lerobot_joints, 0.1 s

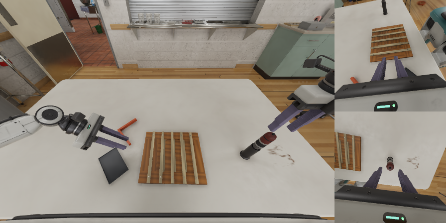R joints 84 82 -71 113 -86 102 -149, 373 -413 262, 0 0 -100, 0 -100 0, 60. L joints 42 73 -60 111 115 -58 -71, 377 191 136, -1 -71 -70, -100 1 0, 30. Torso joints 388. Base. Head 0 48. Camera 149 0 596, 67 0 -74, 0 -100 0
{"right_j1.pos": 84.1, "right_j2.pos": 82.3, "right_j3.pos": -70.7, "right_j4.pos": 112.8, "right_j5.pos": -85.5, "right_j6.pos": 102.5, "right_j7.pos": -149.1, "right_grip.pos": 47, "left_j1.pos": 41.7, "left_j2.pos": 72.7, "left_j3.pos": -59.7, "left_j4.pos": 111.0, "left_j5.pos": 114.8, "left_j6.pos": -57.9, "left_j7.pos": -71.2, "left_grip.pos": 23, "t1.pos": 388.4, "forward.pos": 0.0, "left.pos": 0.0, "turn_left.pos": 0.0, "pan.pos": -0.1, "tilt.pos": 48.0}

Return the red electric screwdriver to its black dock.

{"done": true}
